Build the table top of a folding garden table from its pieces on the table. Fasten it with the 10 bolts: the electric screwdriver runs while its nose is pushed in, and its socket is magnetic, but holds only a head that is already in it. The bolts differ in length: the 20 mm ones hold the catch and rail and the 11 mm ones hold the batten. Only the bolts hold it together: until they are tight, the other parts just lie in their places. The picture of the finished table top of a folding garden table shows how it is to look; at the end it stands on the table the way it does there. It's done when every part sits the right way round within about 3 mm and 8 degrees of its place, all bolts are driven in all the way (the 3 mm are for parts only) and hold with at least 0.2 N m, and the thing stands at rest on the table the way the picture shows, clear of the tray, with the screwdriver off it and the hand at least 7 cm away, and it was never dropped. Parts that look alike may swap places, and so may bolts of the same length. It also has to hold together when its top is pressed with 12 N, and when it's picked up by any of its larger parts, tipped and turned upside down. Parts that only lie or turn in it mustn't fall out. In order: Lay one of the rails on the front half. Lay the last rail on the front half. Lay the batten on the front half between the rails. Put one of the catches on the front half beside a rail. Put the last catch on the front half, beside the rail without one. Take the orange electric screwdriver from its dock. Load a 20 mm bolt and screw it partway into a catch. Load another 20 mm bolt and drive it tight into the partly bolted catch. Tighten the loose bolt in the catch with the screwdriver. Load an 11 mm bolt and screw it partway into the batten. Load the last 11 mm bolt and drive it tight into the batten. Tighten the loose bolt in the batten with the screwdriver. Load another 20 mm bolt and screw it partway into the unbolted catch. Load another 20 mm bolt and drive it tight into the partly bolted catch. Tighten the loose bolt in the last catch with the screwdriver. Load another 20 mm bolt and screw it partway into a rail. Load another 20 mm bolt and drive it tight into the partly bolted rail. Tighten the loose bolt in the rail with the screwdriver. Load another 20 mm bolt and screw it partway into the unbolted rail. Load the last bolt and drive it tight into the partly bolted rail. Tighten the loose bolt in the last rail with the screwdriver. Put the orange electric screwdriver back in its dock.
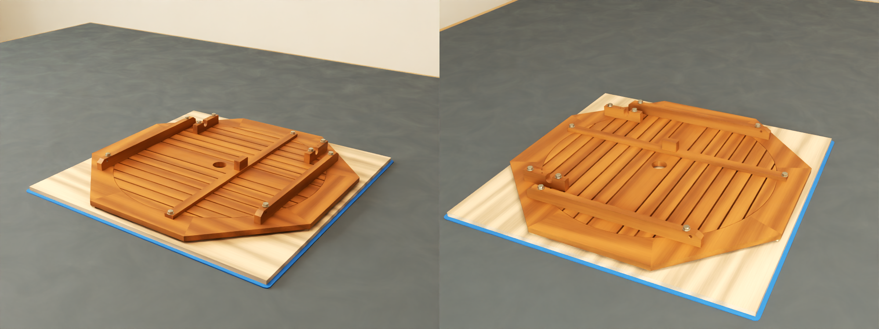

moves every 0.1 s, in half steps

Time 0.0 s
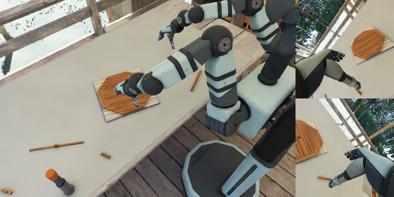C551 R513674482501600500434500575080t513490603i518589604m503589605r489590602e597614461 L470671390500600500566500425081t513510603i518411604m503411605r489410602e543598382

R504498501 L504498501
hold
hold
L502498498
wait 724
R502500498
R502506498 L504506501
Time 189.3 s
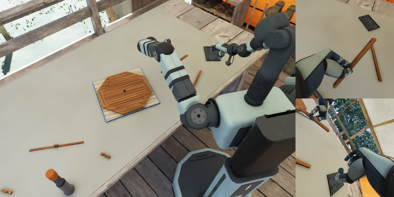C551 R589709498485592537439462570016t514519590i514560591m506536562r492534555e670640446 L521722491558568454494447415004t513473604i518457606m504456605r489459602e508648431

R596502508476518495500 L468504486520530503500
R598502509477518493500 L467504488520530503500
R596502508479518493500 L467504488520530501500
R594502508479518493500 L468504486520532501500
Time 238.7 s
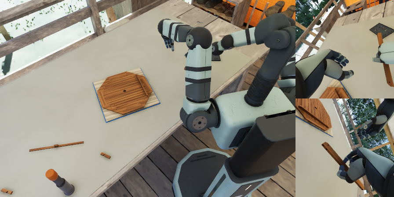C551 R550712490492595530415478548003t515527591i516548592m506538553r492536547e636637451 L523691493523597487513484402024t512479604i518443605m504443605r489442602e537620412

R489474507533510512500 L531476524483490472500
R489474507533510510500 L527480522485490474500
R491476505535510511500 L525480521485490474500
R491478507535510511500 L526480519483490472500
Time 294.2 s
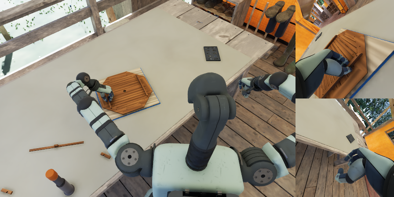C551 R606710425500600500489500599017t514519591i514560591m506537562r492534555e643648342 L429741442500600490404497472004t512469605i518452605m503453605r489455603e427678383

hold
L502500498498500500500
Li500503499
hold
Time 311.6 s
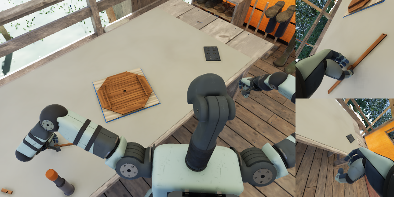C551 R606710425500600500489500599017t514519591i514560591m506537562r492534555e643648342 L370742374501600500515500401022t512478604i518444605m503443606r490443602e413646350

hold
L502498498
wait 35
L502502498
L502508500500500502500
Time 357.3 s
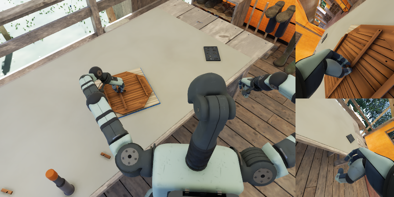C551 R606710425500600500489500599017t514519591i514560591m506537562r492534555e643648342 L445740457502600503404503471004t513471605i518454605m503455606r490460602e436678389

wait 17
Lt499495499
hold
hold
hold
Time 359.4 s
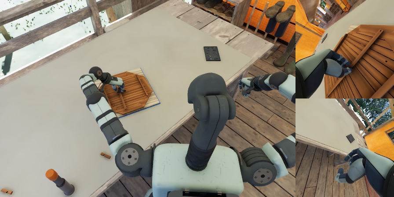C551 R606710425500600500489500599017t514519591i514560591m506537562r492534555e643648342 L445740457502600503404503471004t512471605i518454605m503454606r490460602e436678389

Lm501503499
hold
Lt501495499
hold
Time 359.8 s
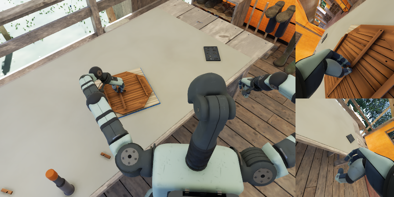C551 R606710425500600500489500599017t514519591i514560591m506537562r492534555e643648342 L445740457502600503404503471004t512471605i518454605m504455606r490460602e436678389

Lt501495498
Lm500502499
hold
hold
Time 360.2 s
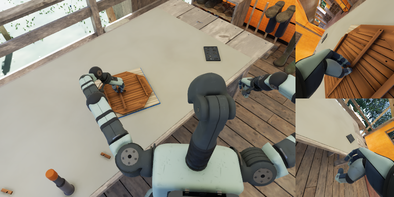C551 R606710425500600500489500599017t514519591i514560591m506537562r492534555e643648342 L445740457502600503404503471004t513471604i518454605m504455606r490460602e436678389

hold
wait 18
Lt501495499
Lm500503498
hold
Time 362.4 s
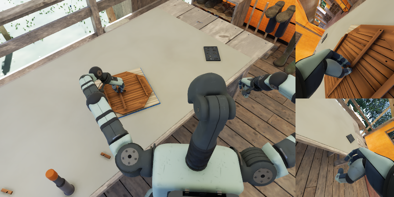C551 R606710425500600500489500599017t514519591i514560591m506537562r492534555e643648342 L445740457502600503404503471004t513471604i518454605m504455606r490460602e436678389

hold
hold
hold
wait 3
Lm500502500
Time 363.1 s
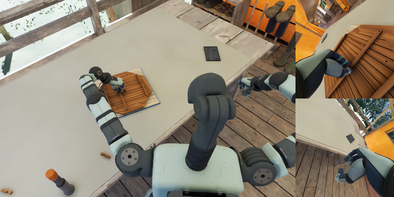C551 R606710425500600500489500599017t514519591i514560591m506537562r492534555e643648342 L445740457502600503404503471004t513471605i518454605m504455605r490460602e436678389

hold
hold
Lm500502499
hold
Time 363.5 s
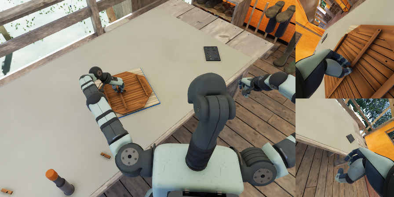C551 R606710425500600500489500599017t514519591i514560591m506537562r492534555e643648342 L445740457502600503404503471004t513471605i518454605m503455606r490460602e436678389

hold
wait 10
Lt500495499
hold
hold
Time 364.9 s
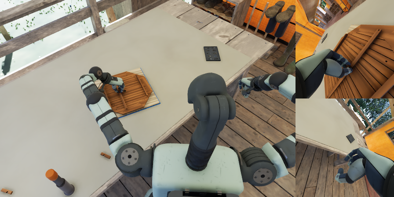C551 R606710425500600500489500599017t514519591i514560591m506537562r492534555e643648342 L445740457502600503404503471004t513472605i518454605m503455606r490460602e436678389

hold
L502500496500498500500
L502500496502496500500
L502498496502494500500t500494498
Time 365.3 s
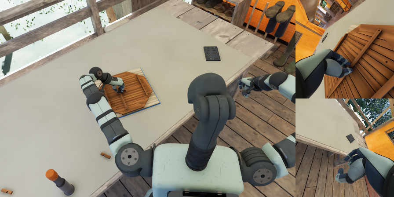C551 R606710425500600500489500599017t514519591i514560591m506537562r492534555e643648342 L445740457502600503405503470004t513471605i518454605m503455606r490460602e436677389

L501496496502492500500
L501496496502494500500
hold
hold
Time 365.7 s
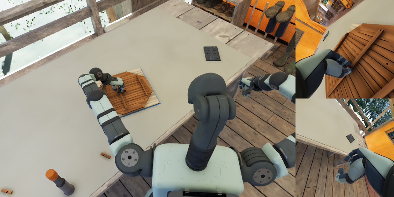C551 R606710425500600500489500599017t514519591i514560591m506537562r492534555e643648342 L445740457502600505406503466004t512471604i518454605m503455606r490460602e437674390

hold
hold
Lm500503498
Lt501495499
hold
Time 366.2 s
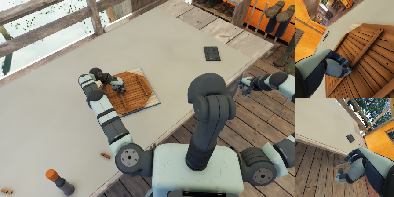C551 R606710425500600500489500599017t514519591i514560591m506537562r492534555e643648342 L445740457502600505406503466004t513471605i518454605m503455605r490460602e437674390

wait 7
Lm500502499
hold
Lt500494498
hold
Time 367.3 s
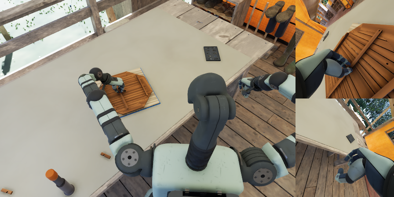C551 R606710425500600500489500599017t514519591i514560591m506537562r492534555e643648342 L445740457502600505406503466004t513471605i518454605m503455605r490460602e437674390

hold
hold
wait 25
Lt499495499
hold
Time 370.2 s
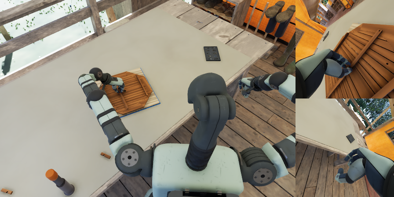C551 R606710425500600500489500599017t514519591i514560591m506537562r492534555e643648342 L445740457502600505406503466004t513471604i518454605m503455605r490460602e437674390

hold
hold
Lt500494498
hold
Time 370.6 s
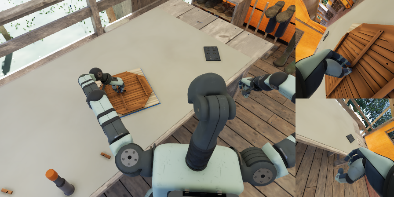C551 R606710425500600500489500599017t514519591i514560591m506537562r492534555e643648342 L445740457502600505406503466004t512471605i518454605m503455605r490460602e437674390

hold
hold
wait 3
Lt501495499
hold
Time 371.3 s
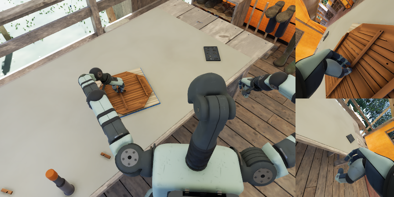C551 R606710425500600500489500599017t514519591i514560591m506537562r492534555e643648342 L445740457502600505406503466004t512471604i518454605m503455605r490460602e437674390

hold
hold
hold
Lt500494498
hold
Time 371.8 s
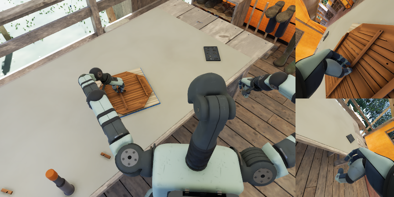C551 R606710425500600500489500599017t514519591i514560591m506537562r492534555e643648342 L445740457502600505406503466004t512471605i518454605m503455605r490460602e437674390

hold
hold
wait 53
L501500496
L501502496498502500500
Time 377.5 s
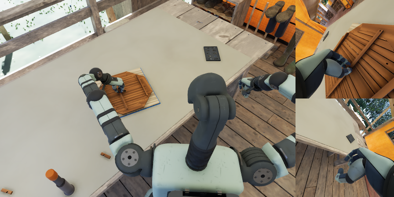C551 R606710425500600500489500599017t514519591i514560591m506537562r492534555e643648342 L445740457502600504406503467004t512471604i518454605m503455605r490460602e437675390

L501502496
L501502496498502498500t501494499
L502502496
L502502496500500500500m501502500
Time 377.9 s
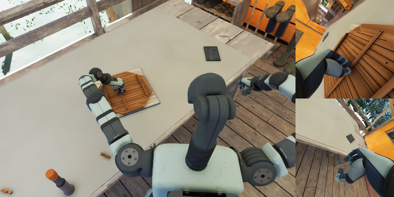C551 R606710425500600500489500599017t514519591i514560591m506537562r492534555e643648342 L445741457503600503405504468004t513471605i518454605m503455605r490460602e436677389

hold
hold
Lt501494498m500502499
hold
hold
hold
L501500496
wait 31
Lm500503499
hold
hold
hold
hold
hold
hold
hold
hold
hold
hold
hold
hold
hold
hold
hold
hold
hold
Lt501497499i500501499m500501499
Lt501500500i500501500m500501500
Lt500501500i500499500m500499500r500499500
hold
Lt500501500i500499500m500498500r500498500
Lt500501500i500498500r500498500
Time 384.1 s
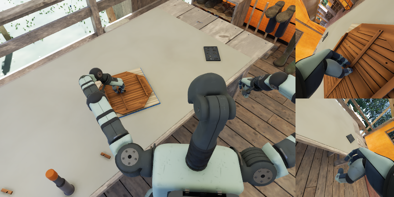C551 R606710425500600500489500599017t514519591i514560591m506537562r492534555e643648342 L445741457502600503405503468007t513472605i518453605m503453606r490459602e436677389

Lt500505500i500495500m500494500r500494500
Lt500507500i500491500m500490500r500489500
Lt500505500m500492499r500487500
Lt500502500r500490500
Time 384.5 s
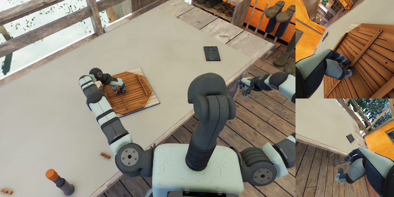C551 R606710425500600500489500599017t514519591i514560591m506537562r492534555e643648342 L445741457502600503405503468021t513478605i518445605m503445606r490449602e436677389

Lr500494500
hold
hold
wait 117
L501492496
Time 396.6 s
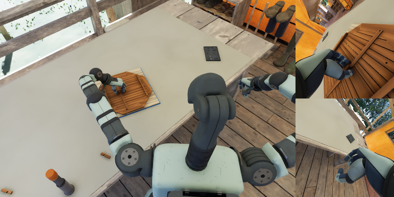C551 R606710425500600500489500599017t514519591i514560591m506537562r492534555e643648342 L445741457502600503405503468023t513478605i518443606m503443605r490443602e436677389

L501484496
L501470496e500492500
L501456496
L502450496
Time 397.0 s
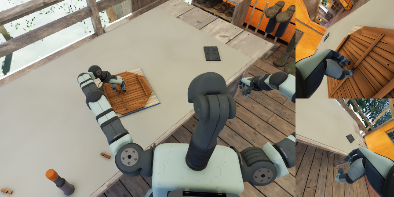C551 R606710425500600500489500599017t514519591i514560591m506537562r492534555e643648342 L445735458502600503405503468023t513478605i518443606m503443605r490443602e436674389

L503450494
L503460494
L502474496
L502486498
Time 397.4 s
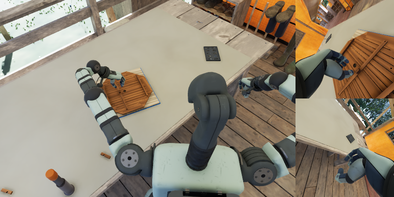C551 R606710425500600500489500599017t514519591i514560591m506537562r492534555e643648342 L445727457502600503405503468023t513478605i518443606m503443605r490443602e436670389

L500494498
hold
hold
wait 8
Lt500501500i500498500m500501500
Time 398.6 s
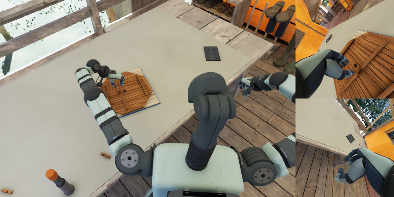C551 R606710425500600500489500599017t514519591i514560591m506537562r492534555e643648342 L445727457502600503405503468023t513478605i518443606m503443605r490443602e435670388

Lt500509502i499488502m501510493r500505497
Lt500521501i497477501m501518478r501519484
Lt500527499i496475499m502519468r502524467
Lt500523497i496480496m501509467r502516461
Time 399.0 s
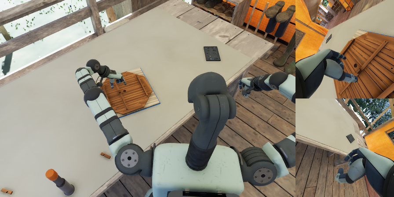C551 R606710425500600500489500599017t514519591i514560591m506537562r492534555e643648342 L445727457502600503405503468048t513501606i515418606m505463578r491466577e435670388

Lt500514497m501501481
Lm500499490r500499487
Lr500499495
hold
hold
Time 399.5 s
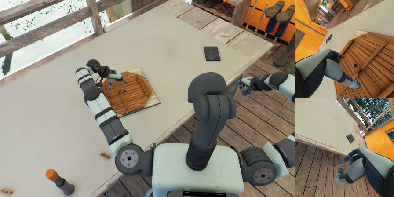C551 R606710425500600500489500599017t514519591i514560591m506537562r492534555e643648342 L445727457502600503405503468059t513510603i513414605m505463563r492466557e435669388

Lr500500499
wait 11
L501498496t500494501i499502500
L497498496500496500500t500491500i499506499
L489498495498492500500t500489496i500508495
L479498493496486501500t500489490i500509490
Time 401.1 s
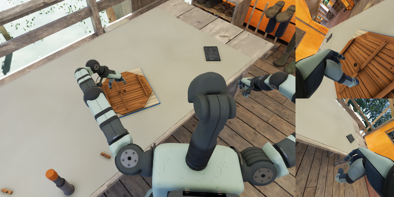C551 R606710425500600500489500599017t514519591i514560591m506537562r492534555e643648342 L444727457502600503406503465046t513501603i512422605m505463562r492466555e435669388

L467496492494478501500t500489488i500508487
L457492490494472501500t500490491i500509491
L449492487492466503500t501490495i501509495
L447492487490464503500t501490498i501510499
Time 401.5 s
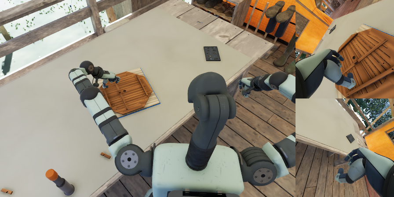C551 R606710425500600500489500599017t514519591i514560591m506537562r492534555e643648342 L436726456501600498413500450029t513489592i513432592m505463562r492466555e433665386

L447494487490464503500t501494499i501505500
L447494489492464501500i501505500
L445492489492464501500
L445492487490464503500i500503500
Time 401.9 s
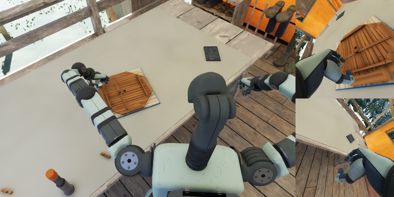C551 R606710425500600500489500599017t514519591i514560591m506537562r492534555e643648342 L423725454502600490433494426017t514482591i514441592m505463562r492466555e430661383

L445496485490464503500t500499500
L445496485492464501500t500498500
L445494485492464501500t500498499i501503499m500500499r500500499
L446494483492464503500t500498499m500500497r500500498
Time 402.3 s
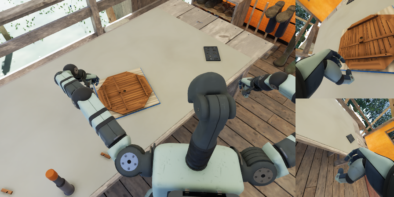C551 R606710425500600500489500599017t514519591i514560591m506537562r492534555e643648342 L412724451505599485452489413015t514480591i514442592m505463562r492466555e428659380

L446494481492464503500t500499500i500499500m500500501r500500501
L448494479492464501500i499498500m500500501r500500501
L448494477492464501500
L449496475494464501500
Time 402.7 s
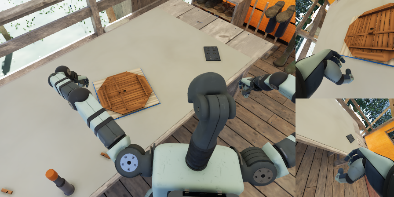C551 R606710425500600500489500599017t514519591i514560591m506537562r492534555e643648342 L399723447509597479481481404014t514479590i514442591m505463562r492466555e426657377

L449498473494464501500
L449498471494464501500
L447496471494464501500
L447498471496464499500
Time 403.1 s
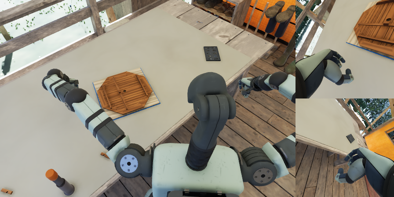C551 R606710425500600500489500599017t514519591i514560591m506537562r492534555e643648342 L388723441515596478508476403014t514479590i514442591m505463562r492466555e424655374

L450500469496464499500
L450500465494464501500
L448500463494462501500
L451498461496462501500
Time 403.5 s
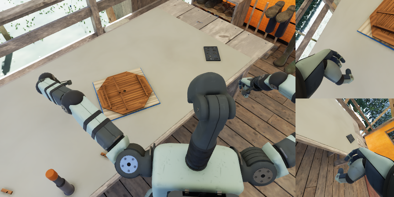C551 R606710425500600500489500599017t514519591i514560591m506537562r492534555e643648342 L378723435520596479530473409014t514479590i514442591m505463562r492466555e422654372

L453498458496464501500
L453496458496464501500
L453496458496462499500
L455498456498462502500
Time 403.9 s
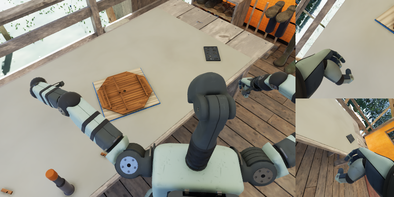C551 R606710425500600500489500599017t514519591i514560591m506537562r492534555e643648342 L367723427526595482555470422014t514479590i514442591m505463562r492466555e420653368

L456500452498464502500
L460498450496464501500
L460498449496464501500
L462498449496464501500
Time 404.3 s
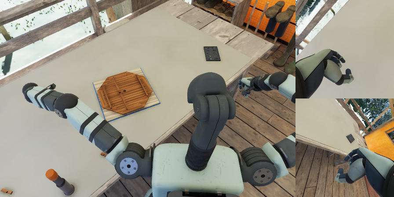C551 R606710425500600500489500599017t514519591i514560591m506537562r492534555e643648342 L358723417530595487574469440014t514479590i514442591m505463562r492466555e418651365

L464498447496464501500
L465498445496462501500
L465498443498462504500
L467498441498464504500
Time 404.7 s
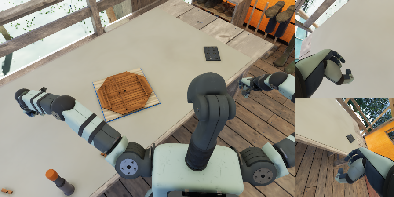C551 R606710425500600500489500599017t514519591i514560591m506537562r492534555e643648342 L349723406532595494588468464014t514479590i514442591m505463562r492466555e417650363

L469496440498464504500
L472498438496462501500
L474498438496464503500
L476498438496464503500
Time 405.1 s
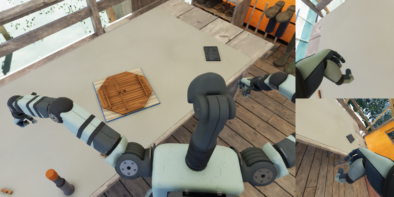C551 R606710425500600500489500599017t514519591i514560591m506537562r492534555e643648342 L342723394531595500595469491014t514479590i514442591m505463562r492466555e416649360

L476498436498464504500
L478502435498464504500
L482504435495464505500
L484504433493462505500
